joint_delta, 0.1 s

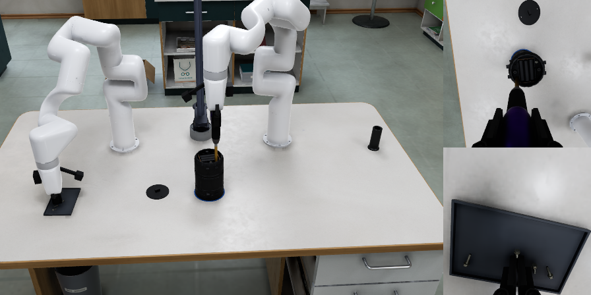R joints -3 15 -24 139 12 29 -137, 431 -530 28, 0 0 -100, 98 18 0, 2. L joints 12 -3 25 102 1 81 130, 424 43 337, 0 0 -100, -100 -5 0, 35. Camera 1772 -24 1119, -83 5 -56, 6 100 0

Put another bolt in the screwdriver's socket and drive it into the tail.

R500501500500501499500498 L501502501500499500501465
